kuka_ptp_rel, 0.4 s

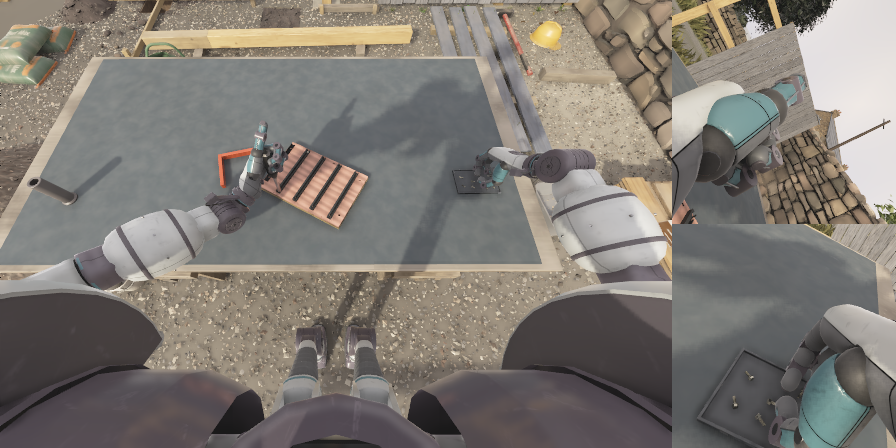R joints 9 50 -1 98 57 -52 4, 586 -487 21, -4 17 -99, 100 6 -3, 0, tips 24 44 133, 27 73 136, 8 54 93. L joints 28 56 -57 107 46 37 92, 535 112 208, 9 -96 27, -99 -11 -8, 0, tips 86 -117 98, 32 -48 85, 7 -43 73. Torso joints 533. Base. Head 0 68. Camera 129 0 725, 38 0 -93, 0 -100 0

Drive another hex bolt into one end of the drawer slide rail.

R: PTP_REL {A1 0.90, A2 0.50, A3 -1.51, A4 -1.52, A5 3.63, A6 0.65, A7 -5.45}
L: PTP_REL {A1 0.03, A2 -0.01, A3 -0.05, A4 -0.13, A5 -0.07, A6 0.08, A7 0.11}
